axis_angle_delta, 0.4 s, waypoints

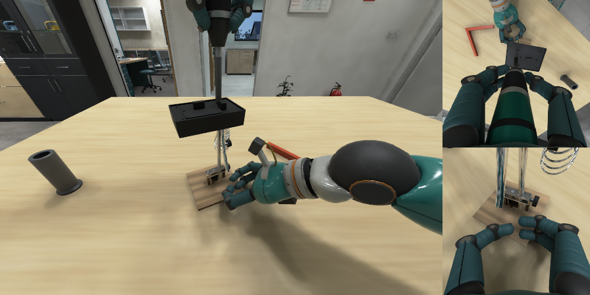R 424 -22 17, 45 63 -64, 82 -58 1, 6, tips 0 -12 129, 12 11 131, -12 11 131. L 455 6 315, -1 0 -100, -51 86 0, 23, tips 0 20 145, 12 -19 146, -12 -21 147. Base. Head 0 35. Camera 195 0 286, 82 0 -57, 0 -100 0

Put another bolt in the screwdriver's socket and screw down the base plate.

right position: -0.1 -0.1 -1.2; rotation: -0.10 0.98 -0.18 1.0; gripper: 0.9; thumb: 0.0 0.1 0.0; index: 0.0 -0.1 0.0; middle: 0.0 0.5 0.6
left position: 0.1 0.0 -0.4; gripper: 0.8; thumb: 0.0 -2.3 -1.0; index: 0.0 1.7 -0.6; middle: 0.0 1.9 -0.7
